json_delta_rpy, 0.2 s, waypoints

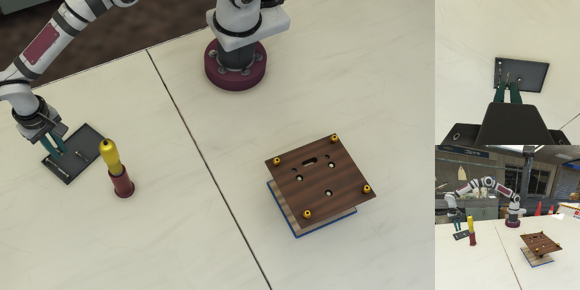R 93 -510 64, 7 4 -100, -44 90 1, 11. Camera 719 -395 1005, -45 21 -87, 43 90 0

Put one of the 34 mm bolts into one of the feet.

{"arm": {"position": {"x": 44.5, "y": 1.3, "z": 25.9}, "rotation": {"roll": -0.5, "pitch": 0.1, "yaw": -0.1}, "grip": 0.00}}
